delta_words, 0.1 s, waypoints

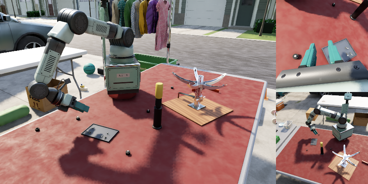R -256 458 847, 70 60 37, 67 -39 -63, 34. Camera 548, 0 40 92, 100 -1 0

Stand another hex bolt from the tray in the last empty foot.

R right 20 up 5 near 15 tipnear 10 ccw 13 tipleft 5
